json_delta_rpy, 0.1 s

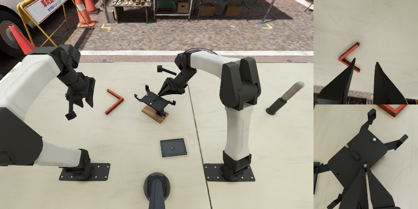R 391 -13 120, -19 58 -79, 95 32 0, 6. L 288 304 159, 25 -1 -97, 0 100 -1, 40. Camera -85 0 639, 62 0 -78, 0 -100 0

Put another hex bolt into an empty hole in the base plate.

{"right": {"position": {"x": 0.0, "y": 0.0, "z": -0.7}, "grip": 0.00}}
